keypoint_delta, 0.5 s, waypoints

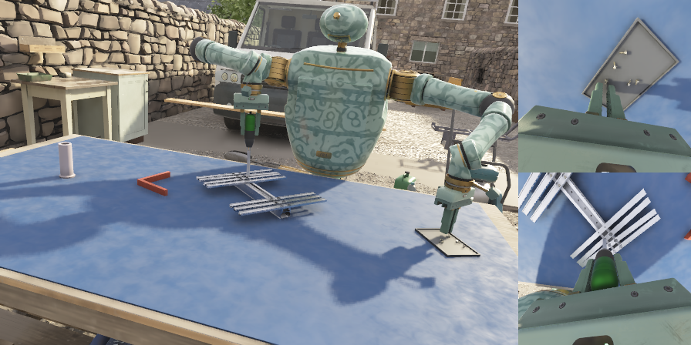R -7 262 1231, 4 100 -6, -100 4 -7, 34. L 564 431 963, 0 100 0, -83 0 -56, 9. Base. Camera 457, 3 31 95, 100 -9 0

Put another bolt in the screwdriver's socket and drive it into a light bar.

R502506500489500500509499501 L500503500496499497504499502 B500500500
